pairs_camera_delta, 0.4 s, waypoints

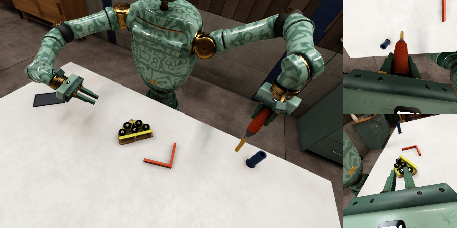R -330 -64 674, 83 46 33, -16 75 -64, 22. L 319 16 562, -6 65 75, -70 -56 43, 36. Base. Camera 711, 14 -64 -75

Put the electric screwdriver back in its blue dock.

R: position x=+0 y=+0 z=+0 | L: position x=+55 y=+11 z=-3 rotation rx=-1.9 ry=+20.2 rz=+16.2 grip=-9 | base forward=+0 left=+0 turn_left=+0.0
